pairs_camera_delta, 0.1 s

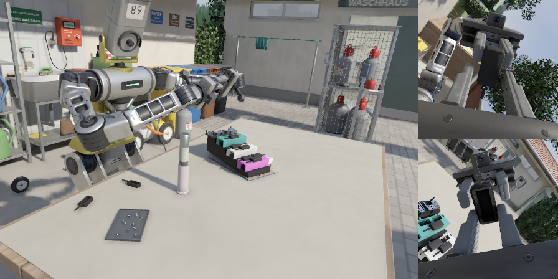R 29 -186 1066, 51 -25 83, 49 -70 -51, 25. L 20 -208 1087, -51 24 -83, 50 -69 -51, 39. Base. Camera 526, 7 -94 -32

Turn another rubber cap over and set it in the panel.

R: grip=-25 | L: position x=+0 y=+0 z=+0 grip=-39 | base forward=+0 left=+0 turn_left=+0.0
